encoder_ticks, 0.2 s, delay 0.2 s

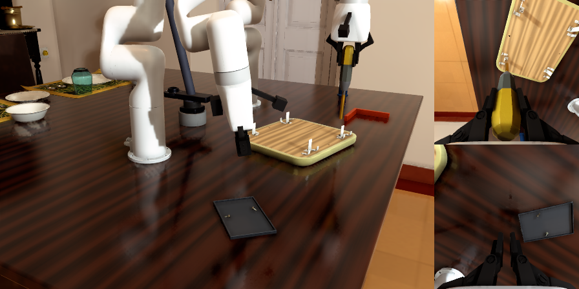R joints 109 26 -127 152 42 49 -78, 398 -414 127, 12 13 -98, 48 -88 -5, 11. L joints 22 13 12 95 -3 72 -55, 517 38 269, 1 0 -100, -100 -1 -1, 31. Camera 766 -1201 454, -45 82 -35, 88 48 0
3293,2349,598,3773,2522,2607,1164,11,2298,2194,2186,3125,2012,2873,1425,31

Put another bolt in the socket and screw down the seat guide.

3039,2139,739,3682,2216,2505,1343,11,2298,2194,2186,3122,2012,2876,1425,0
